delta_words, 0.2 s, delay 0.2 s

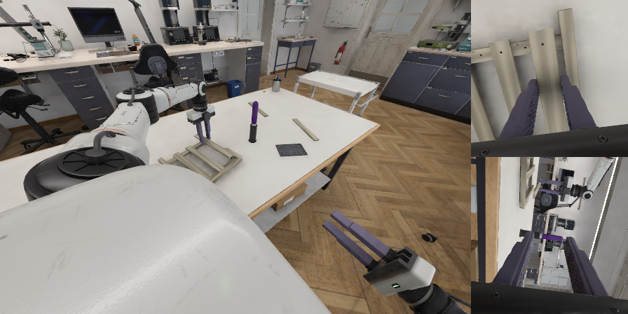R 265 417 201, -57 1 82, -1 -100 0, 46. L -160 480 678, 0 100 0, 67 0 74, 33. Base. Head 55 42. Camera 1316, 0 67 74, 100 0 0

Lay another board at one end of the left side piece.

R left 1 up 1 tipaway 0 L left 2 up 1 near 1 tipaway 0 close 6 B509500500
